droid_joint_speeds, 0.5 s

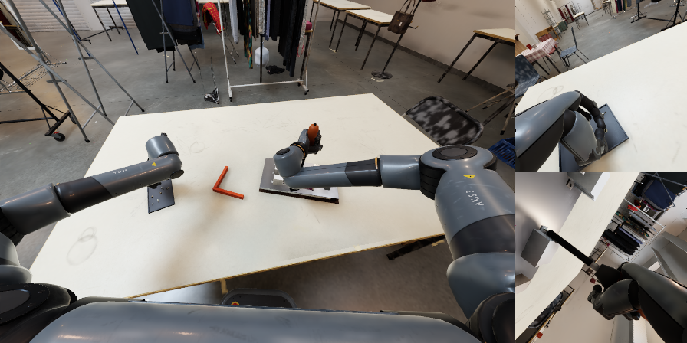R joints 71 46 -100 97 2 -101 35, 640 -231 171, 25 -96 -9, 96 26 -6, 0, tips 38 57 106, 24 37 70, 6 36 69, -12 32 64. L joints 35 71 -57 107 49 -96 162, 531 408 39, 26 -4 -96, 37 -92 14, 0, tips 17 -40 107, 24 -51 109, 6 -44 65, -13 -42 58. Torso joints 612. Base. Camera 126 3 602, 64 2 -77, 4 -100 0

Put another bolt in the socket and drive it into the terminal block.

[0.03, 0.03, -0.01, 0.06, 0.02, -0.03, 0.00, 1.00, 0.000, 0.000, 0.000, 0.000, 0.000, 0.000, 0.000, 0.000, 0.000, 0.000, 0.000, 0.000, 0.04, 0.14, 0.08, 0.15, 0.13, -0.05, -0.02, 1.00, 0.000, 0.000, 0.000, 0.000, 0.000, 0.000, 0.000, 0.000, 0.000, 0.000, 0.000, 0.000, 0.004, 0.000, 0.000, 0.000]
